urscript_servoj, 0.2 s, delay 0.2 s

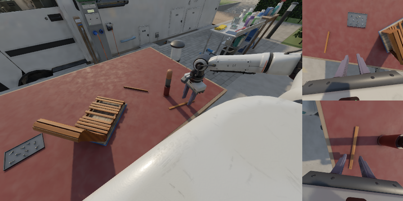R joints 89 89 -108 107 -96 72 -57, 350 -476 37, 0 0 -100, 97 -24 0, 49. L joints 135 73 -119 112 -74 99 56, 380 373 258, 0 0 -100, 34 -94 0, 32. Torso joints 332. Base. Head -35 50. Camera 133 -44 537, 53 -37 -77, -57 -82 0
servoj([1.5508, 1.5504, -1.8775, 1.8703, -1.6703, 1.2614, -0.9967]) # right
rq_move(156) # right
servoj([2.3566, 1.2820, -2.0771, 1.9515, -1.2858, 1.7292, 0.9830]) # left
rq_move(190) # left
set_torso([0.332])
set_base([0.000, 0.000, 0.0000])
set_head([-0.6095, 0.8720])

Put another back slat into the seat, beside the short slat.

servoj([1.5514, 1.5478, -1.8767, 1.8685, -1.6682, 1.2633, -0.9984]) # right
rq_move(168) # right
